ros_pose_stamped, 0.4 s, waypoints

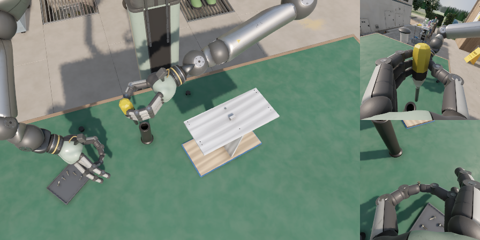R 487 -358 819, 23 72 -66, 97 -23 9, 0, tips 0 -9 128, 23 77 145, 0 5 130, -23 77 145. L 460 -231 1025, 28 -95 -16, -94 -30 16, 27, tips 0 24 144, 23 -20 147, 0 -21 146, -23 -21 146. Base. Camera 863 -233 1634, -46 18 -87, 33 94 2
right_pose: {position: {x: 0.4868, y: -0.3583, z: 0.8189}, orientation: {x: -0.702, y: -0.580, z: -0.347, w: 0.224}}
right_gripper: {position: 0.0000}
right_thumb: {thumb_x: 0.0000, thumb_y: -0.0089, thumb_z: 0.1279}
right_index: {index_x: 0.0230, index_y: 0.0774, index_z: 0.1449}
right_middle: {middle_x: 0.0000, middle_y: 0.0050, middle_z: 0.1299}
right_ring: {ring_x: -0.0230, ring_y: 0.0774, ring_z: 0.1447}
left_pose: {position: {x: 0.4599, y: -0.2308, z: 1.0248}, orientation: {x: 0.643, y: -0.407, z: 0.487, w: 0.429}}
left_gripper: {position: 0.0267}
left_thumb: {thumb_x: 0.0000, thumb_y: 0.0235, thumb_z: 0.1445}
left_index: {index_x: 0.0230, index_y: -0.0205, index_z: 0.1466}
left_middle: {middle_x: 0.0000, middle_y: -0.0209, middle_z: 0.1463}
left_ring: {ring_x: -0.0230, ring_y: -0.0211, ring_z: 0.1464}
base: {forward: 0.0000, left: 0.0000, turn_left: 0.000}

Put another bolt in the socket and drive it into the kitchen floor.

right_pose: {position: {x: 0.4481, y: -0.2863, z: 0.8374}, orientation: {x: -0.649, y: -0.459, z: -0.512, w: 0.326}}
right_thumb: {thumb_x: 0.0000, thumb_y: -0.0056, thumb_z: 0.1257}
right_index: {index_x: 0.0230, index_y: 0.0774, index_z: 0.1448}
right_middle: {middle_x: 0.0000, middle_y: -0.0007, middle_z: 0.1267}
right_ring: {ring_x: -0.0230, ring_y: 0.0775, ring_z: 0.1447}
left_pose: {position: {x: 0.4598, y: -0.2308, z: 1.0254}, orientation: {x: 0.643, y: -0.407, z: 0.487, w: 0.429}}
left_gripper: {position: 0.0119}
left_thumb: {thumb_x: 0.0000, thumb_y: -0.0001, thumb_z: 0.1348}
left_index: {index_x: 0.0230, index_y: -0.0056, index_z: 0.1409}
left_middle: {middle_x: 0.0000, middle_y: -0.0077, middle_z: 0.1422}
left_ring: {ring_x: -0.0230, ring_y: -0.0073, ring_z: 0.1417}
